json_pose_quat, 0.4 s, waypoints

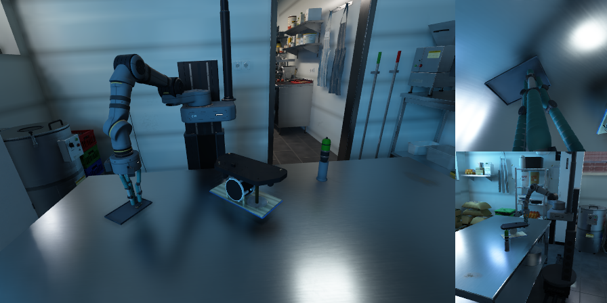R 532 -250 23, -1 0 -100, -96 29 1, 17. Base. Camera 1293 115 512, -93 2 -37, 4 100 -5
{"arm": {"position": [0.532, -0.250, 0.023], "rotation": [0.003, 0.596, -0.803, -0.001], "gripper": 0.017}, "base": [0.000, 0.000, 0.000]}

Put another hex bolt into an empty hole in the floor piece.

{"arm": {"position": [0.532, -0.250, 0.013]}}
